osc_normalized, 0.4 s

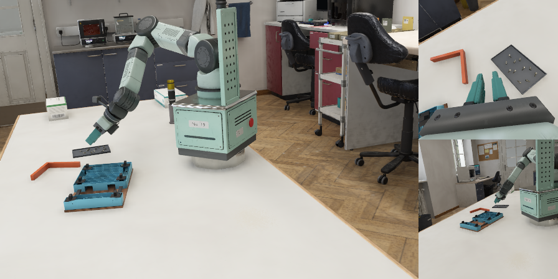R 462 156 841, 68 22 -69, 31 -95 0, 20. Camera -783 1411 1347, 48 -83 -30, -87 -48 -6

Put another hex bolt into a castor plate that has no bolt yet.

[0.296, -0.160, -0.122, 0.085, -0.328, -0.268, 0.57]
